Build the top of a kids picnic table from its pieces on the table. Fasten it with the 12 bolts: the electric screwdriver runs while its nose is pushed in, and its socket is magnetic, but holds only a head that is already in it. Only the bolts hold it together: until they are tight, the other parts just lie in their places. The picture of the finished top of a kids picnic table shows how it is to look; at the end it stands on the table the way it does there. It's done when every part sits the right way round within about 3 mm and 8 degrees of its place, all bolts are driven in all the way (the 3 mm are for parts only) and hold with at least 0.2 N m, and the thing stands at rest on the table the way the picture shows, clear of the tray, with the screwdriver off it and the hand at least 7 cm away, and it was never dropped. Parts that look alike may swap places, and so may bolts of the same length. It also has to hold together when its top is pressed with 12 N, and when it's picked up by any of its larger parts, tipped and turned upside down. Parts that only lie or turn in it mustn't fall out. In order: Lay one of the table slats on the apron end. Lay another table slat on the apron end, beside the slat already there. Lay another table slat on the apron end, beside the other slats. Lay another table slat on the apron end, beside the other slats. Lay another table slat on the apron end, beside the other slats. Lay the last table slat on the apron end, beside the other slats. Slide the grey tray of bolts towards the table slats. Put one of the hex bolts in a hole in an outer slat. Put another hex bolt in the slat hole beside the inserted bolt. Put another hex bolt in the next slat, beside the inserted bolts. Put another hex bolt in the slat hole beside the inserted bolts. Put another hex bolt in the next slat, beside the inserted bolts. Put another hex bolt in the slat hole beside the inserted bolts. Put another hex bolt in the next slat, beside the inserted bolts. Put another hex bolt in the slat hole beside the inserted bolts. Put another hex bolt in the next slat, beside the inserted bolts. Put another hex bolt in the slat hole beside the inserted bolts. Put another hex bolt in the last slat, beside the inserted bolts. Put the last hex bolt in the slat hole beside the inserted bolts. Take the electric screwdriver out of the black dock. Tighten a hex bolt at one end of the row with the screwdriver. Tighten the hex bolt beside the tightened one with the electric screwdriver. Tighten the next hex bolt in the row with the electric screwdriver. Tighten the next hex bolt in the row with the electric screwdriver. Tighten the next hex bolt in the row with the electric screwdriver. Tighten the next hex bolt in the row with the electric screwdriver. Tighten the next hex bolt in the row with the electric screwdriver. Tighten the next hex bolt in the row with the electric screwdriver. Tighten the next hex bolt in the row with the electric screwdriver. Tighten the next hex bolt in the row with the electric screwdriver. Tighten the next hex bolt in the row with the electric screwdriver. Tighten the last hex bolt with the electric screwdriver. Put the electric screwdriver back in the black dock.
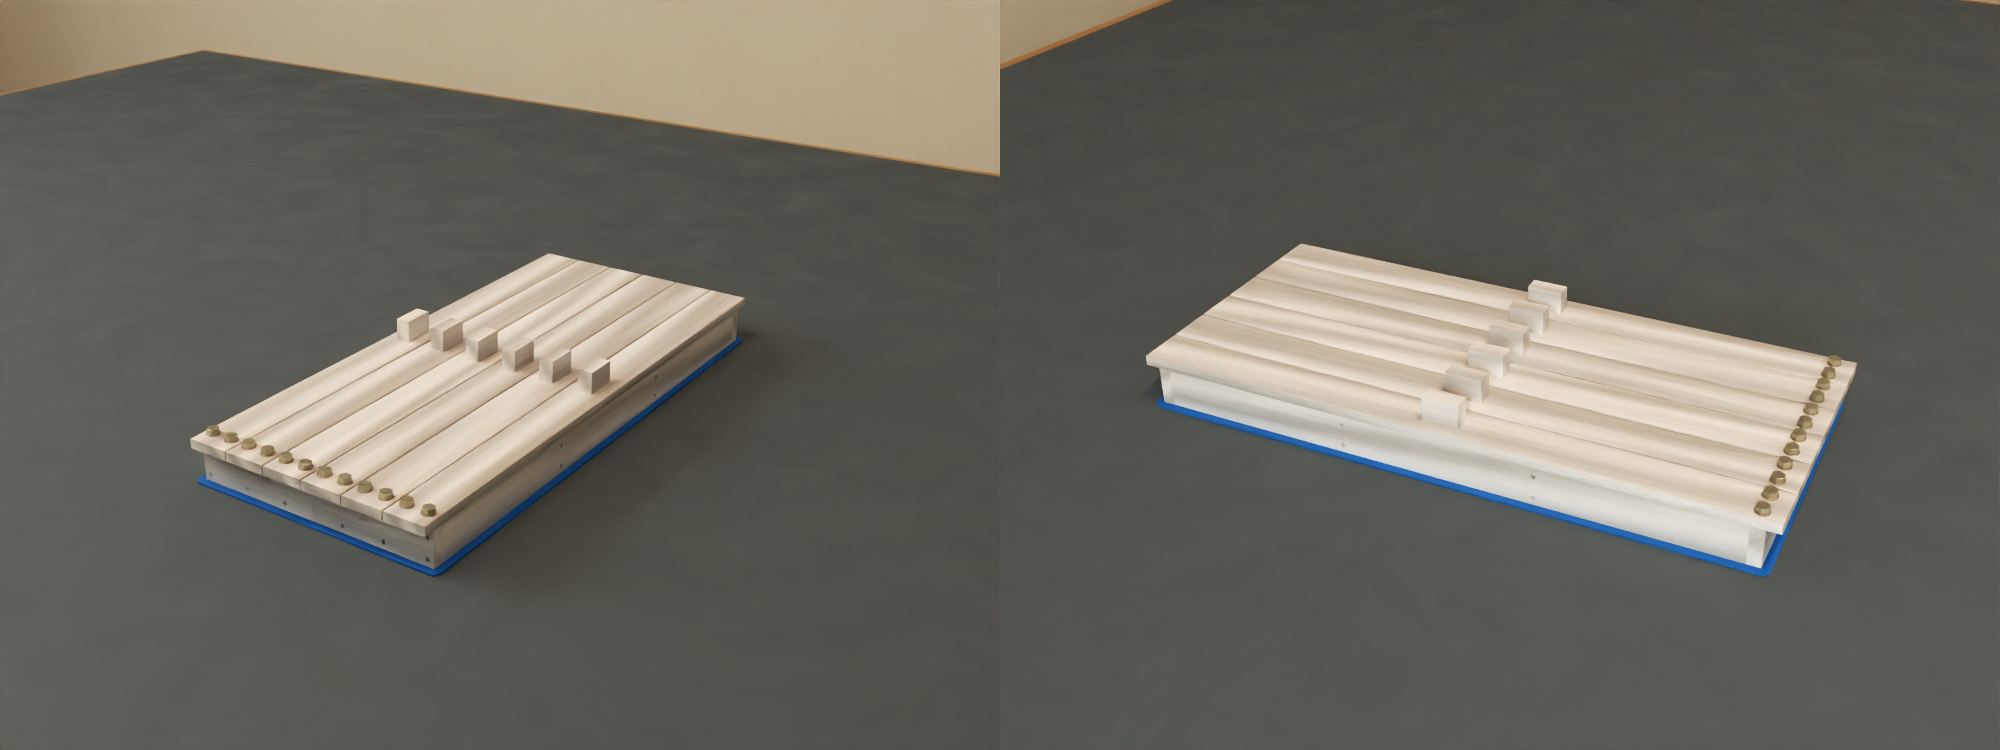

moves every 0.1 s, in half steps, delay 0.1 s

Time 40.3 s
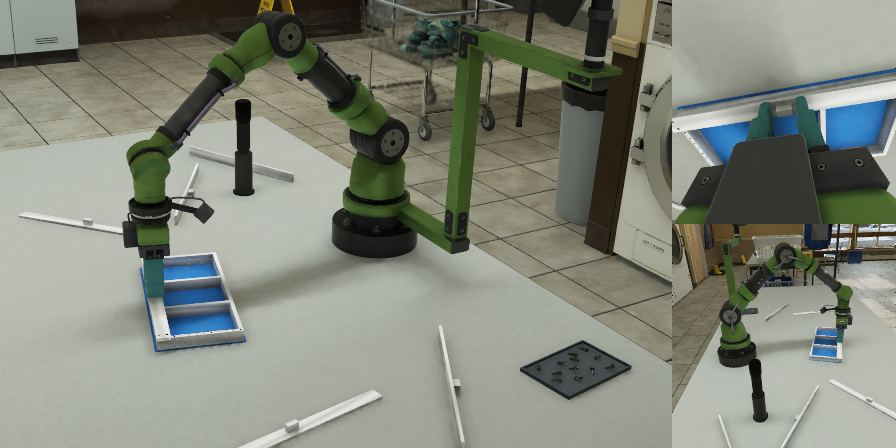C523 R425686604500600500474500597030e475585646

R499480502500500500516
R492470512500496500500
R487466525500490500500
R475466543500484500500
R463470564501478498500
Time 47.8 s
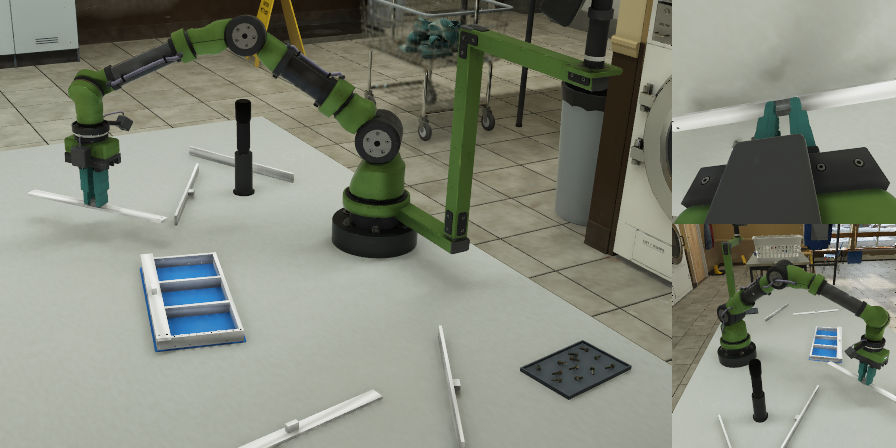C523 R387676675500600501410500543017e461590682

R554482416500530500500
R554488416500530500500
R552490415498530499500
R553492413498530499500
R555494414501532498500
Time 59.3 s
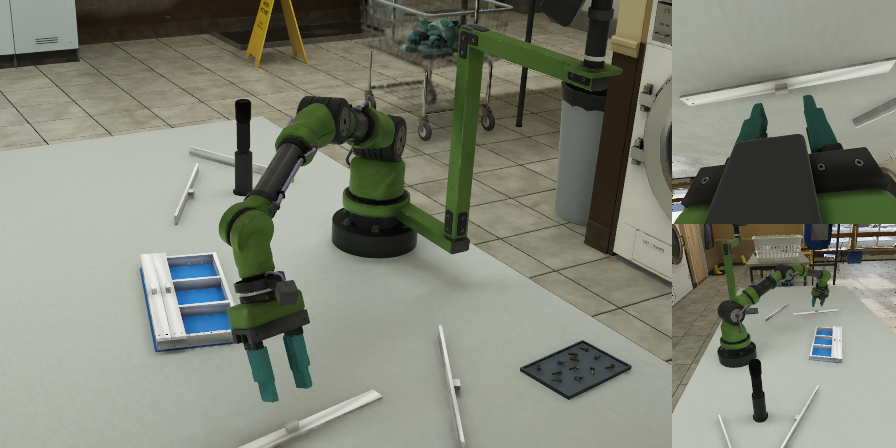C523 R485680519527591467578500563046e495611610

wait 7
R501500498501500498488
R502506497
R503516495
R505526489
R508534484
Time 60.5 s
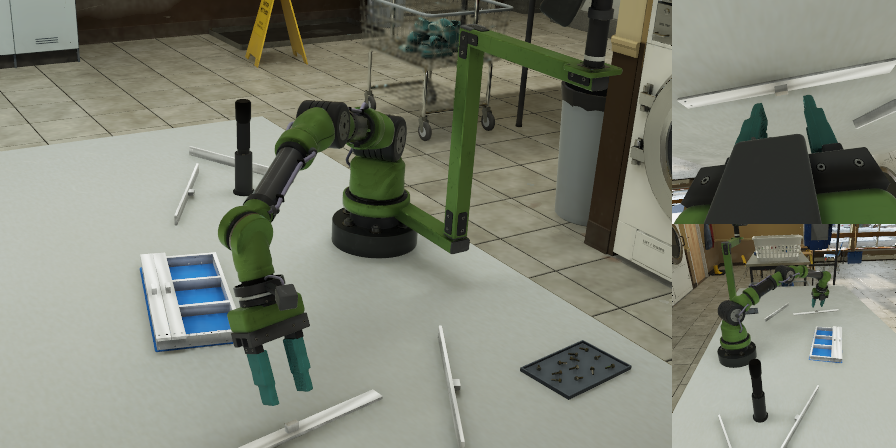C523 R485682518527591467578499563035e495615609

R510534485
R509530489
R505520492
R503512495
hold
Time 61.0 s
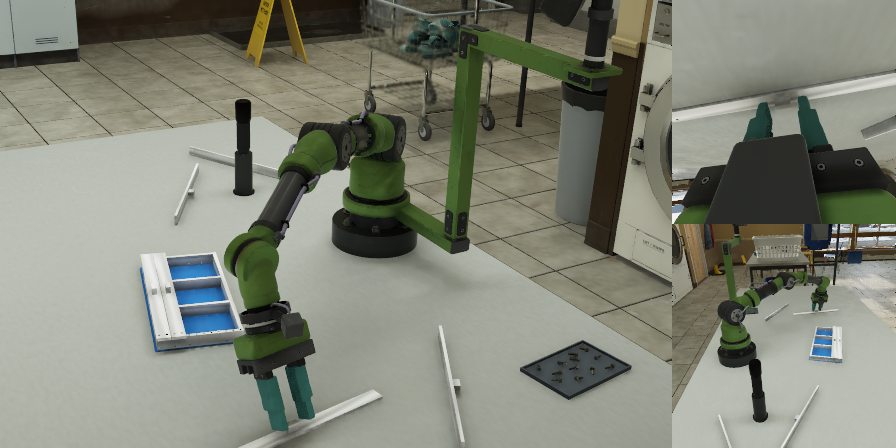C523 R487689515527591467578499563034e495621606

hold
hold
R498500499500502500466
hold
hold
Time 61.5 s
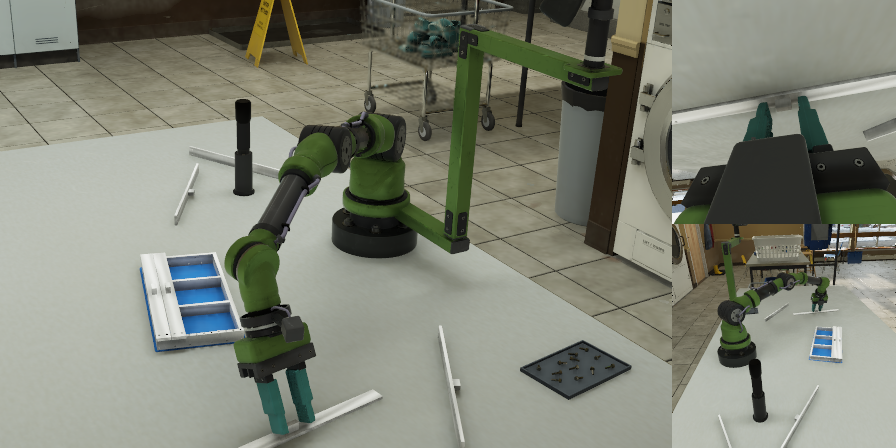C523 R487690515527591467578499562034e496622606

hold
hold
hold
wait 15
R502494501
R501486503
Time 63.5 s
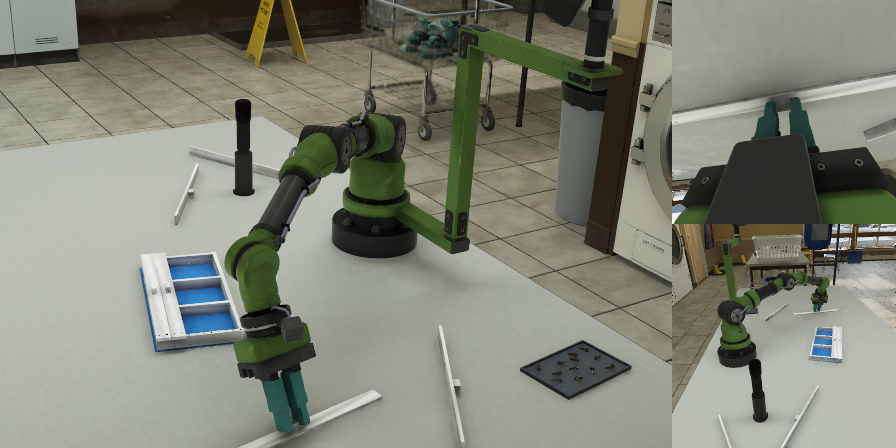C523 R487690515527591467578499562017e496621606

R501474506
R500460512500498500500
R494450525500494500500
R485448542500488500500
R474456559500480500500
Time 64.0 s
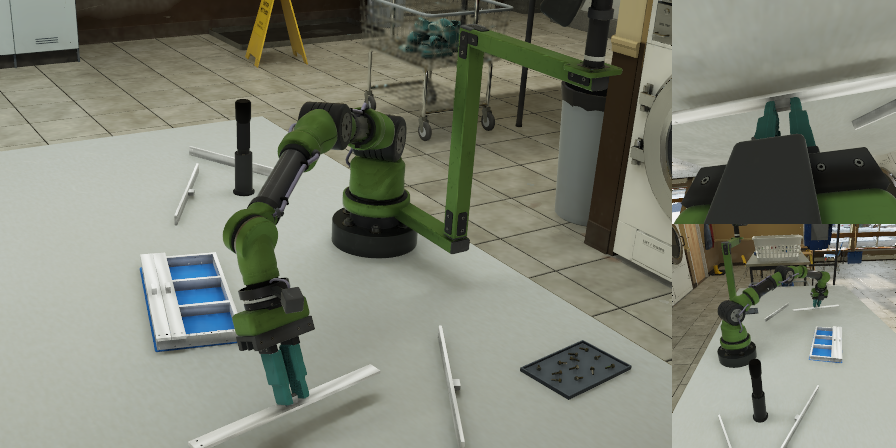C523 R486680519528590468576500565017e495613609

R461468575502472501500
R454478587503468499500
R450484594501466498500
R449488595500464500500
R450490596502464501500
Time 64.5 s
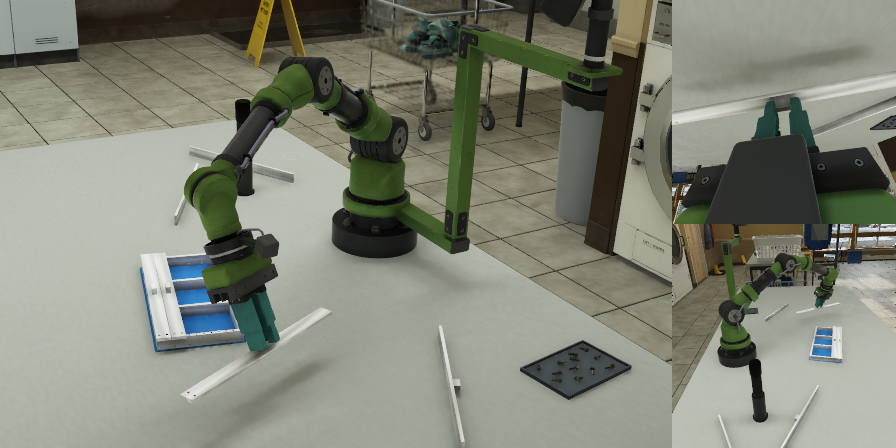C523 R473672544536590477553500585017e485596624

R449494598503464499500
R447496597501464498500
R447496597501464498500e465488544
R447498597502462501500
R446502599502462501500
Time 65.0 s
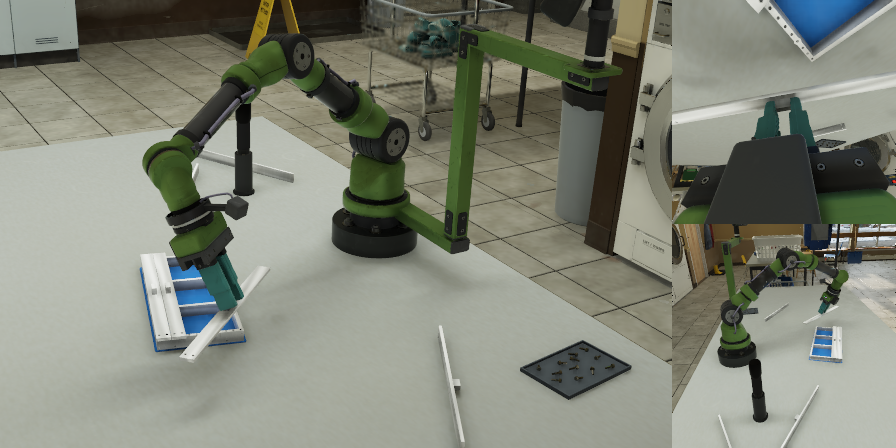C523 R460670568541590489525500597017e478592634

R446504599503464499500
R445506598503464499500
R446508596500464500500
R451512592500466500500
R454516582502470501500
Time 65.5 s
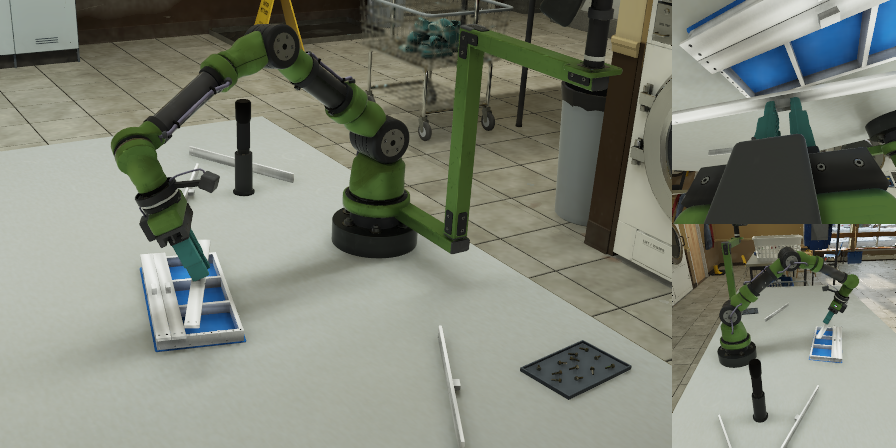C523 R445672597542591505488500599017e471590645

R462522566503476499500
R475528546503484499500
R487532525500492500500
R495532508
R498526499
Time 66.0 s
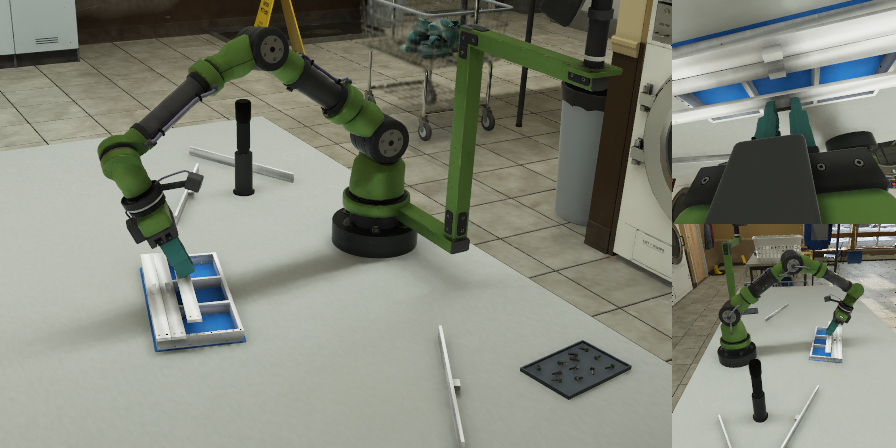C523 R438679608541590511475500597017e467592648

R498518499
R500510500
hold
hold
hold
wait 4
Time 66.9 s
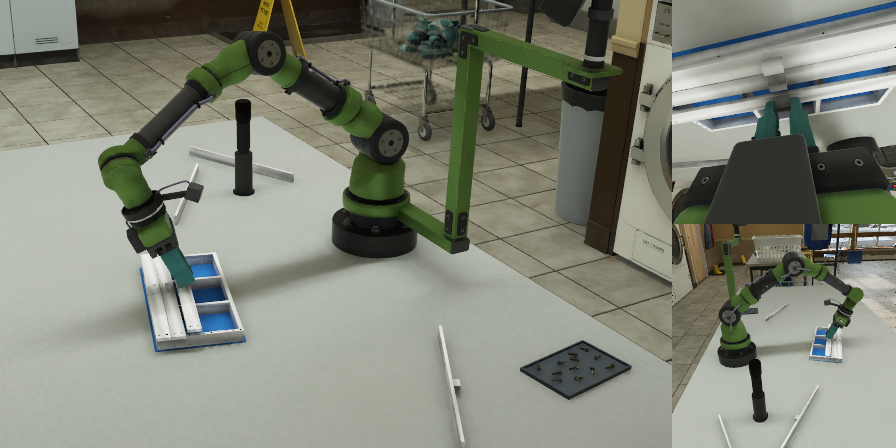C523 R438682608541590511475499597017e466594647

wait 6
R500502500
R500506500
R500508500
R500508500
R500506500
R498504499
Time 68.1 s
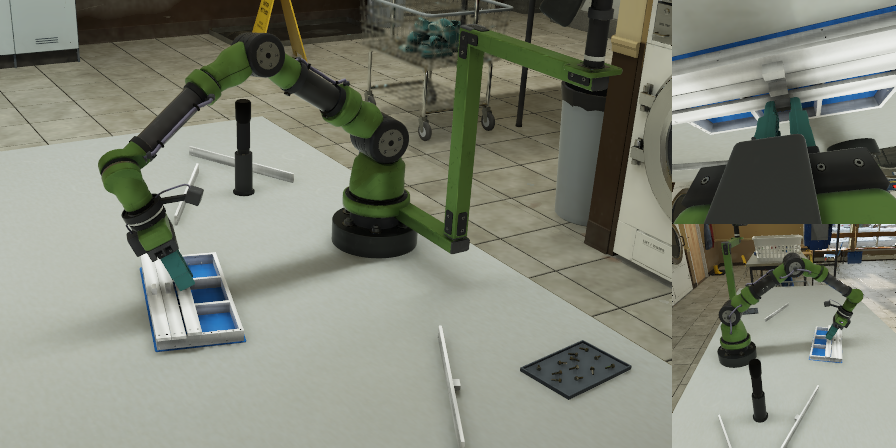C523 R438684608541590511475499597017e466595647

hold
R498500499
R498500499
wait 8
R500500500500500500514
R500500500500500500513
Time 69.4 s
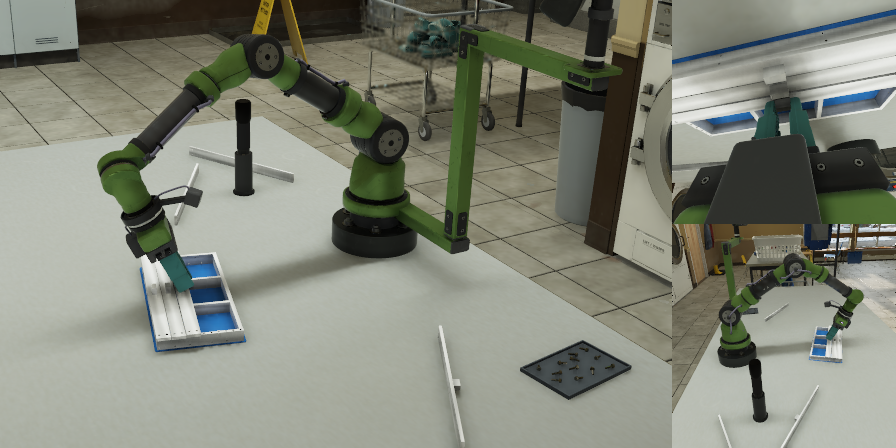C523 R438684608541590511475499597017e465595646

hold
hold
hold
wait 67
R500494500
R499484502
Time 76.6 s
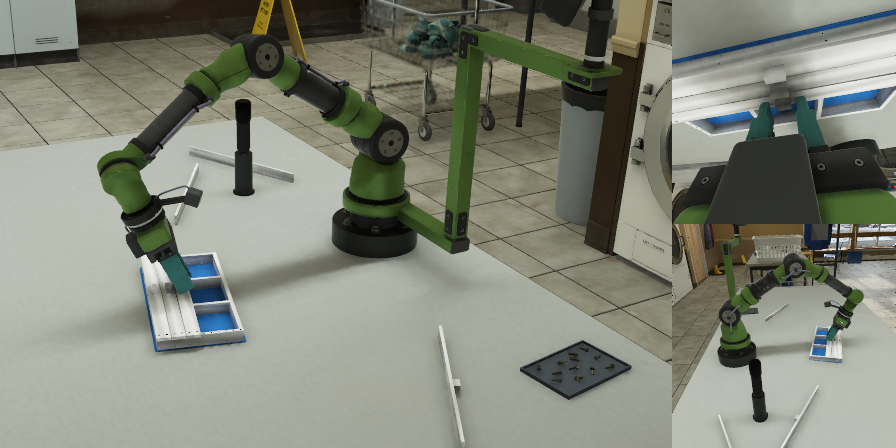C523 R438684608541590511475499597030e465595646

R499474509
R500468519501500503516
R497468538500502504500
R494472561501504506500
R493478578500506507500
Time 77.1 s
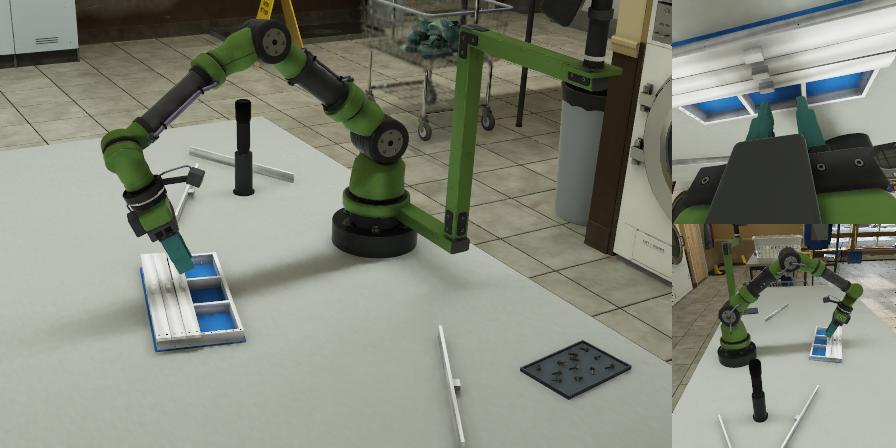C523 R437677614539592511476499597033e468589650

R491486592499506509500
R493492600501504510500
R494494603501506510500
R492494602501506510500
R493496600501506510500
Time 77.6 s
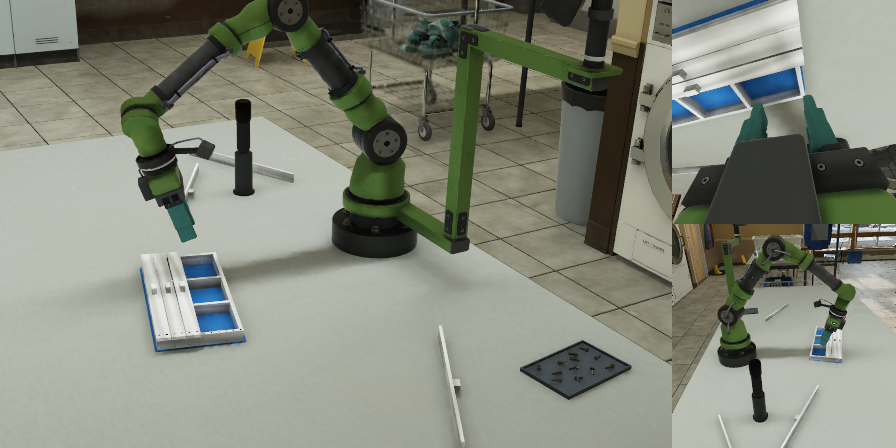C523 R435674640531595508482498598046e476578663

R493498600500506512500
R493500600498506511500
R493500600499506509500
R493502600501506510500e516490539
R491504599500506512500
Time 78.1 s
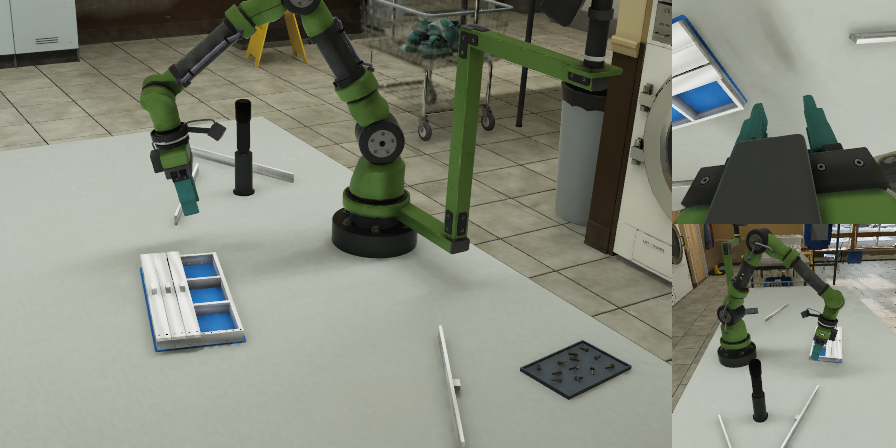C523 R433673671520598505488497599046e483571676

R494506598498506511500
R494506598499506509500
R493506600501506510500
R491510599500506512500
R491512599498506511500
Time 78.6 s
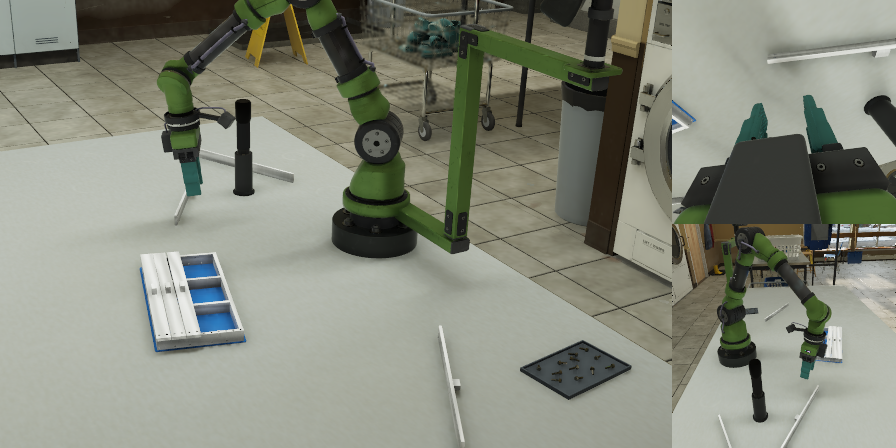C523 R430676699511599503495498600046e485571685

R491512599499506509500
R491512599499506509500
R493512588498506511500
R496512576499504509500
R497508557498504506500e489512514
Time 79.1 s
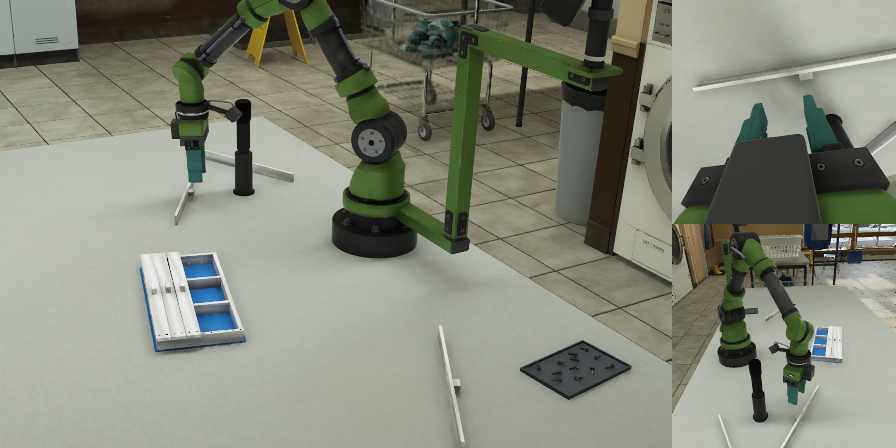C523 R428679724502600500500500600046e482574696

R496506536
R496502517
R501502506502500501500
R500500500
hold
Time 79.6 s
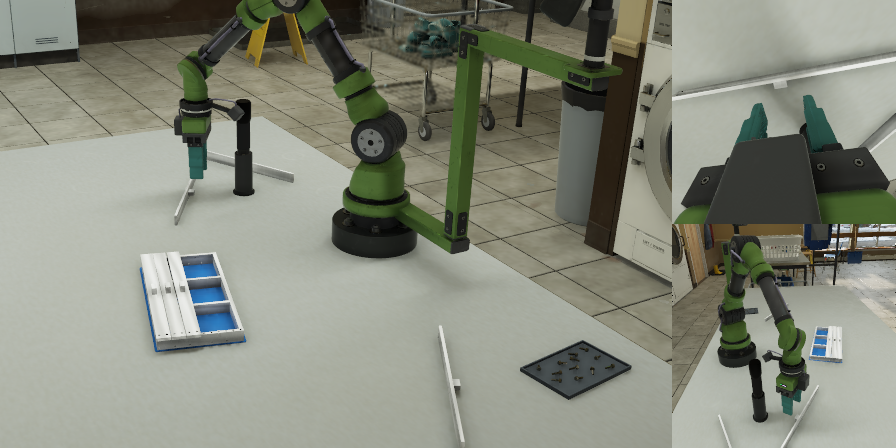C523 R428680729500600500501500600046e481576697

hold
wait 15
R500502500
R501510498
R502520497
R502534497
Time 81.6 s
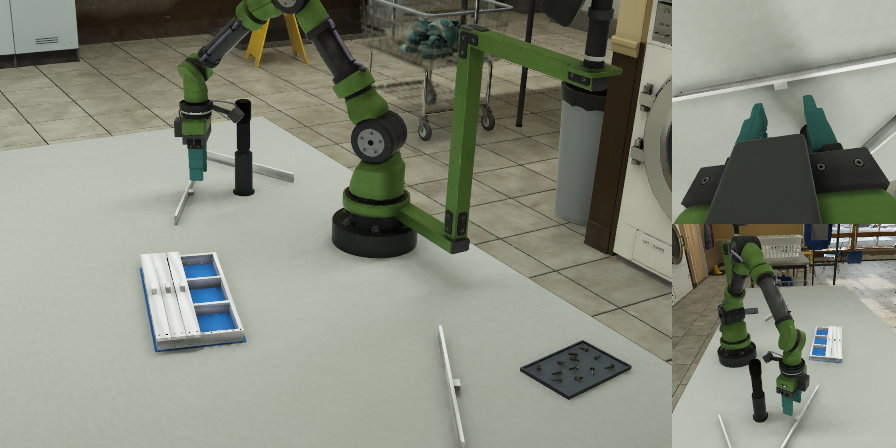C523 R428682729500600500501500600046e480576697

R501540498
R497534501
R490524501
R483514501
R477504499
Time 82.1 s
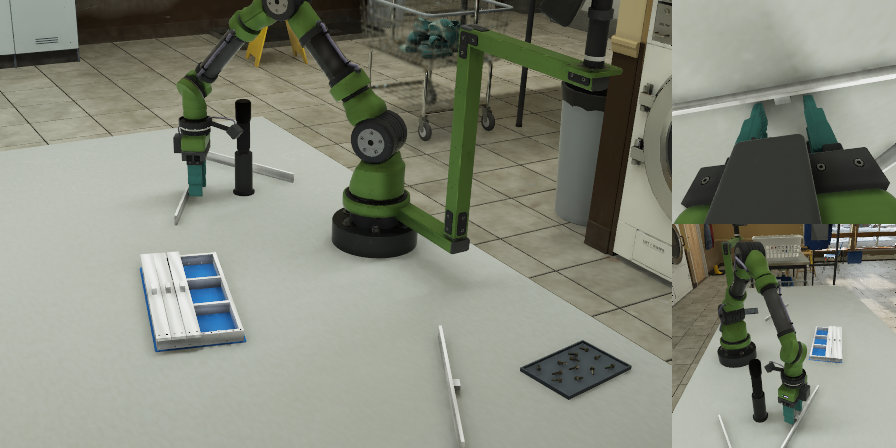C523 R426690728500600500501500600046e475580699

R477500499
R476500501
R476500501
R478500500
R485500502
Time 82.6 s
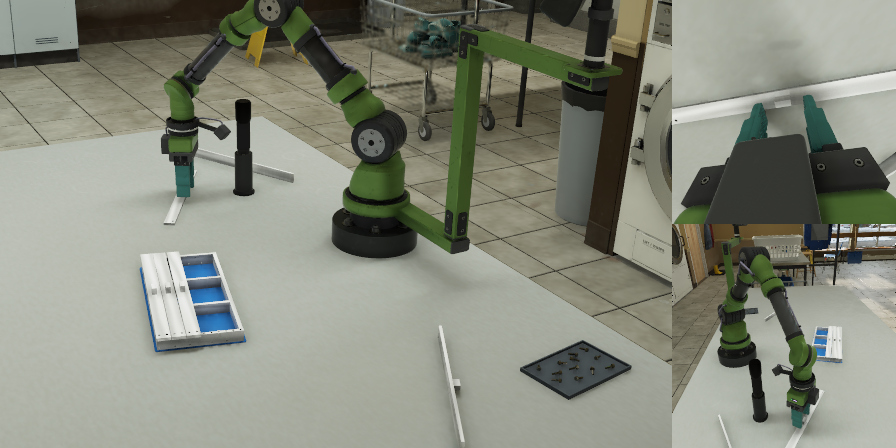C523 R420690728501600500501500600046e472583699

R490500501
hold
hold
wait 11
R500502500
R500506500
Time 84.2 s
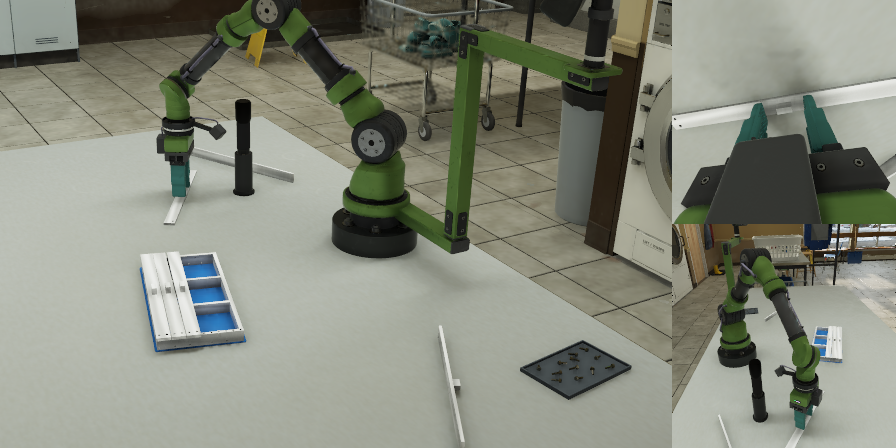C523 R418690729500600500501500600046e471584699

R500508500
R500506500
hold
hold
R500500500500502500460
R500500500500502500460
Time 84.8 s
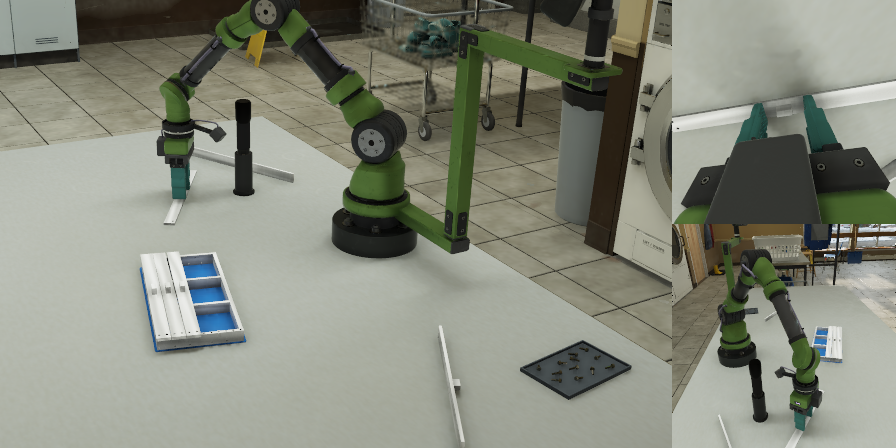C523 R418691729500600500501500600046e470584699

R500500500500500500460
hold
R500500500500500500464
hold
hold
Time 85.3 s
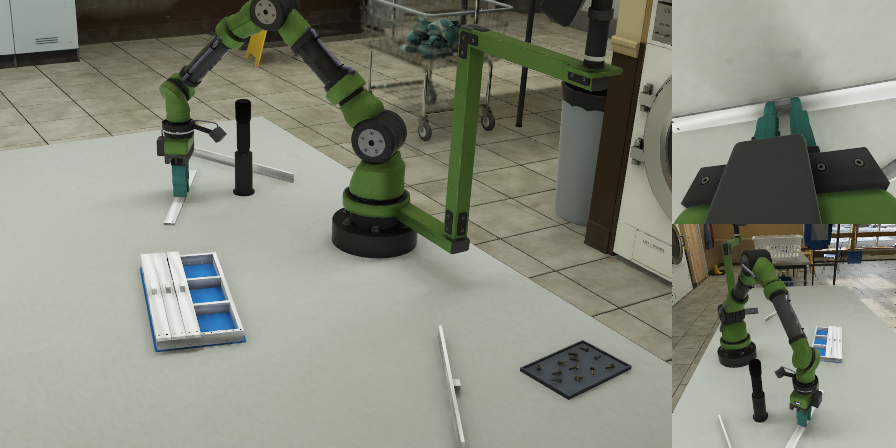C523 R418691729500600500502500600017e470584699

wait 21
R500494500
R501486498
R505474496
R508460491
R511452479500498500500
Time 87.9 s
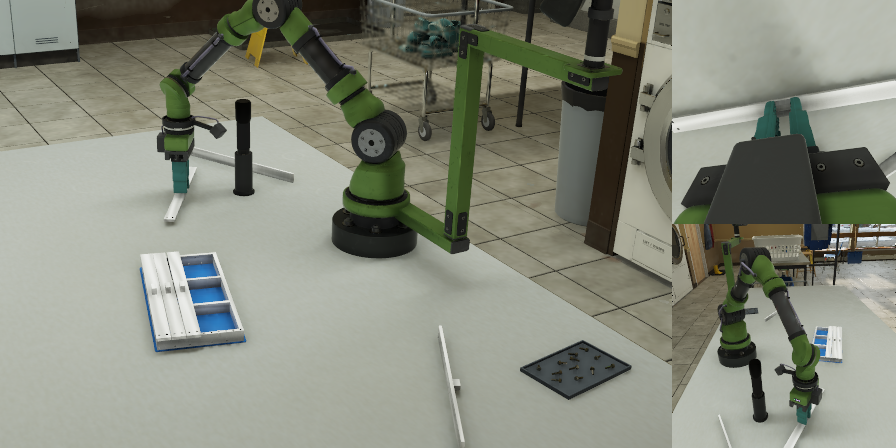C523 R419687728500600500502500600017e473581697

R515452462
R517458440498496499500
R518470419498494499500
R517478406500494500500
R517484399500494500500
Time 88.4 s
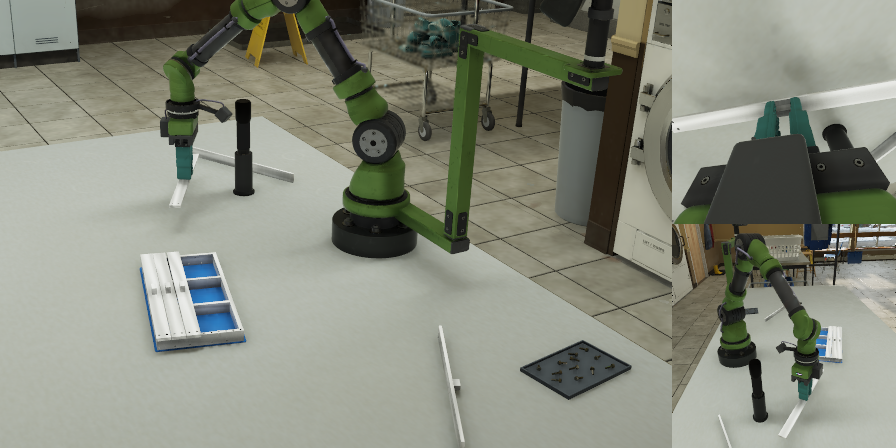C523 R423677715500600500498500600017e481574690

R518488398498494499500
R518490398498494499500
R519492400500492500500
R519492400500492500500
R518494398498494499500
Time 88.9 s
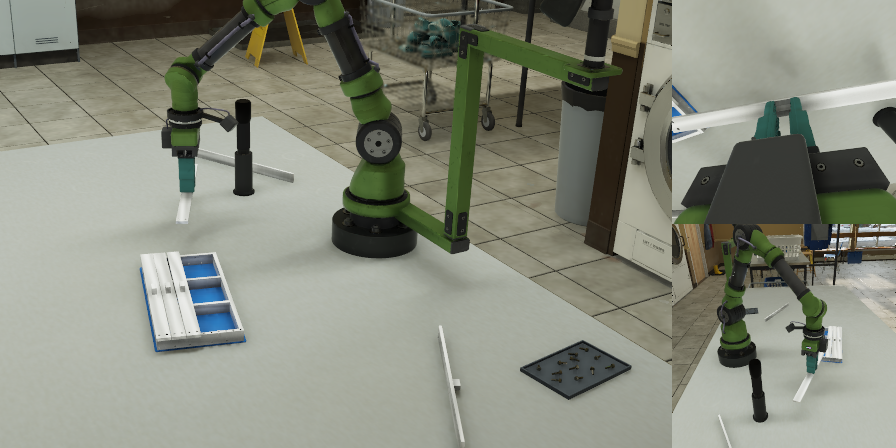C523 R429673684500600500491500600017e491568678

R518496398498494499500
R518498398500492500500
R518498398500492500500
R518500398498494499500
R518502398498494499500
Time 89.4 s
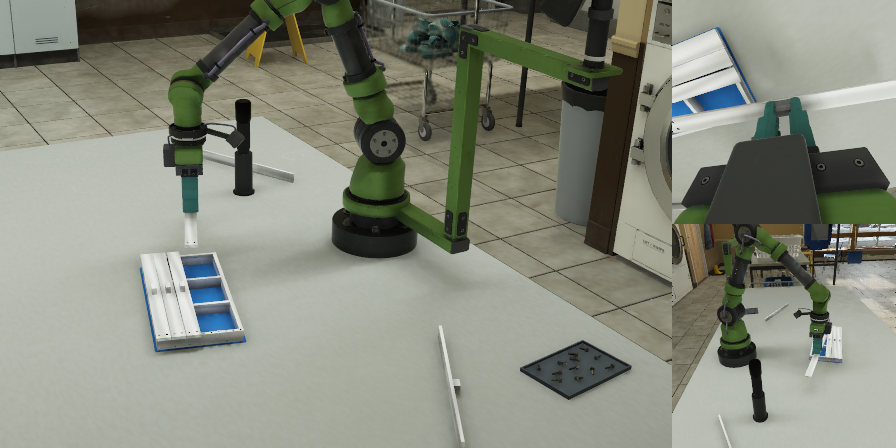C523 R434672658500600500485500599017e493567672

R517502399500492500500
R517504399500492500500
R518506398498494499500
R518508398498494499500
R515510405499494502500
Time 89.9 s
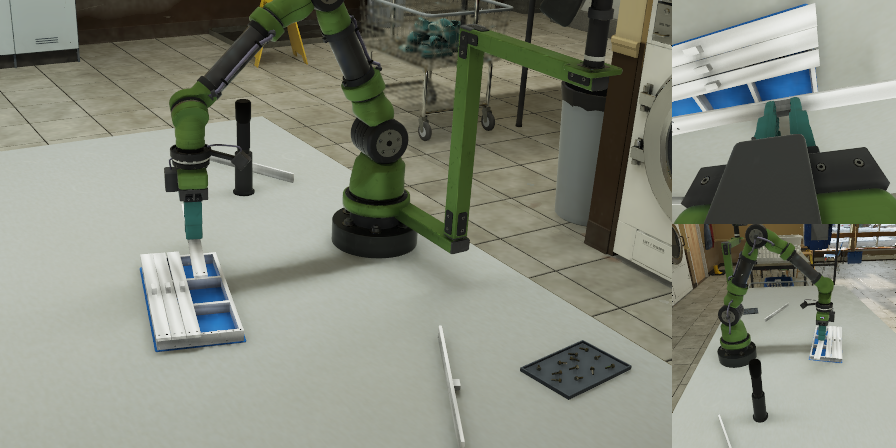C523 R439673630501600500479500598017e491569663

R515516417499494502500
R511522438
R507528459498498499500
R504530479
R502530494
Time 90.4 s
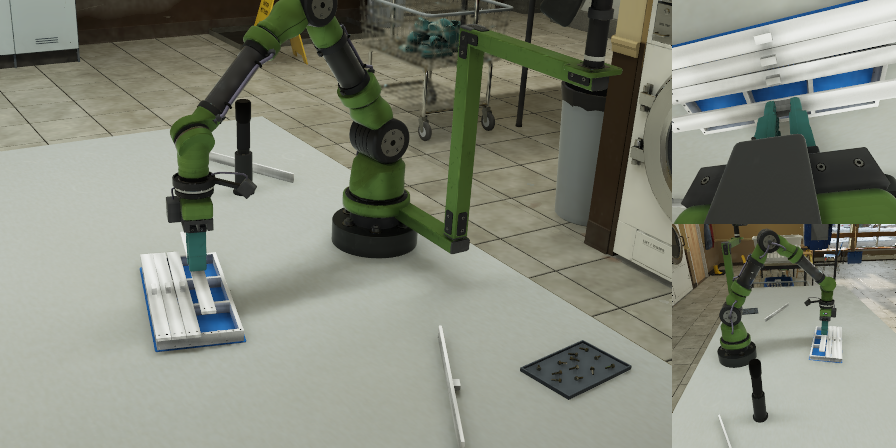C523 R443678610501600500475500597017e487574654

R500524500
R499516502
R499508502
hold
R500500500
